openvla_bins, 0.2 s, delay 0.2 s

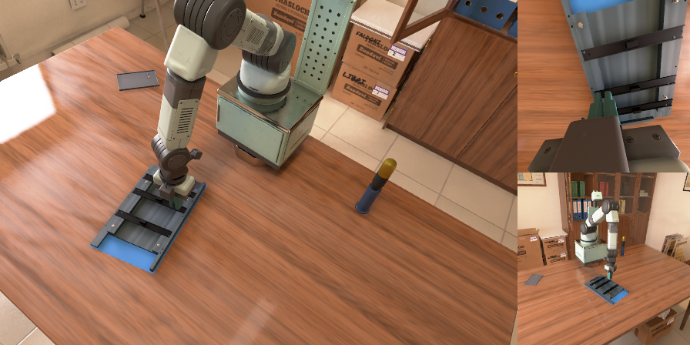R -230 84 1023, -12 60 79, -91 -38 15, 6. Camera 1703, 12 -62 -78

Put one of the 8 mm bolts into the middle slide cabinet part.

128 129 129 128 128 128 10
